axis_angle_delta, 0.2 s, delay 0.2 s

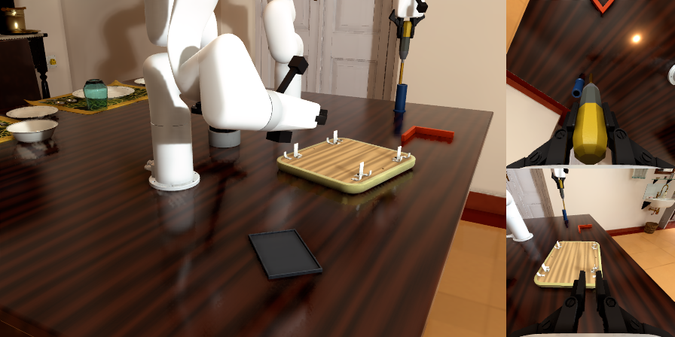R 416 -310 209, 25 94 -24, 97 -26 0, 14. L 394 585 312, 1 0 -100, -75 -66 -1, 31. Camera 766 -1201 454, -45 82 -35, 88 48 0

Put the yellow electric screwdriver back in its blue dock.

right position: 0.0 0.0 0.0; rotation: 0.24 -0.81 0.53 0.1
left position: -0.9 8.8 -0.1; rotation: -0.01 0.00 1.00 5.9; gripper: 0.0
